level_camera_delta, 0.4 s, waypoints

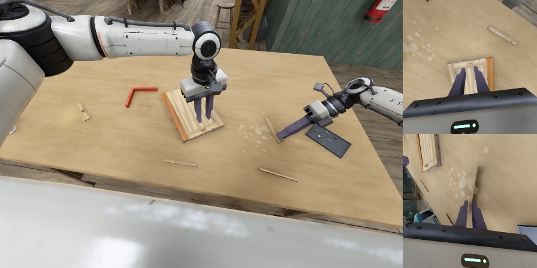R 326 497 316, -62 77 -14, 75 63 18, 13. L 8 414 348, 1 100 0, -90 0 -44, 26. Base. Camera 520, 0 84 55, 100 0 0

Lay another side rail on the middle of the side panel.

R500500500500500500487 L500500500500500500500 B500500499
